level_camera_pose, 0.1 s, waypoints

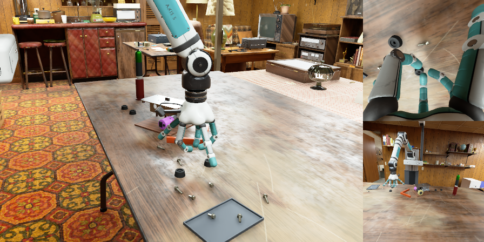R 39 393 827, 0 100 -1, 76 1 65, 20, tips 0 -18 133, 112 -36 130, 11 15 133, -11 14 132, -109 -35 132. Base. Camera 437, 0 35 94, 100 0 0
R510598457500600499576501565020t500500500i500500500m500500500r500500500l500500500 B500500500

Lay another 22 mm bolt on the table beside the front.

R508599457500600499576501565020t500501500r501499500l497499497
